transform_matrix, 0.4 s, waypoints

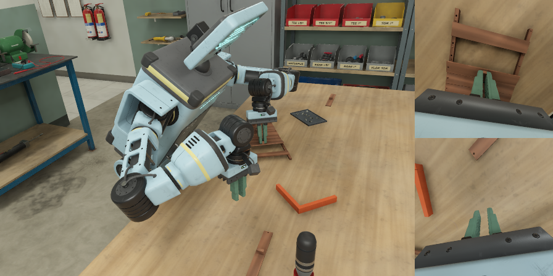R 430 -331 66, 0 0 -100, -42 -91 0, 17. L 374 66 30, 11 -18 -98, -86 -50 0, 7. Base. Camera 734 -1055 674, -42 78 -47, 90 44 -7
right matrix: 0.907 -0.420 -0.004 0.430 -0.420 -0.907 0.001 -0.331 -0.004 0.001 -1.000 0.066; gripper: 0.017
left matrix: 0.493 -0.864 0.108 0.374 -0.845 -0.504 -0.177 0.066 0.208 -0.004 -0.978 0.030; gripper: 0.007
base: 0.000 0.000 0.000

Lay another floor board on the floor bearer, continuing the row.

right matrix: 0.908 -0.420 -0.004 0.430 -0.420 -0.908 0.000 -0.330 -0.004 0.001 -1.000 0.066
left matrix: 0.501 -0.864 0.054 0.374 -0.860 -0.504 -0.082 0.066 0.098 -0.005 -0.995 0.028; gripper: 0.000
